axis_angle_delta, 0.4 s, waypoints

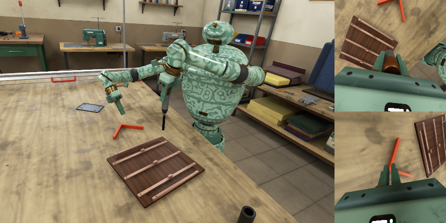R 532 -361 76, 6 57 -82, 48 70 52, 7. L 591 -77 262, -3 -21 -98, -99 10 0, 30. Base. Camera 1309 275 598, -81 -38 -45, -46 89 8

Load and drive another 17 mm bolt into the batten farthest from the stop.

right position: -2.3 -7.4 -0.9; rotation: -0.38 -0.42 0.82 30.8; gripper: 0.9
left position: 0.1 0.0 0.0; rotation: -0.69 0.46 0.56 0.4; gripper: 0.0
base: 0.0 0.0 0.0
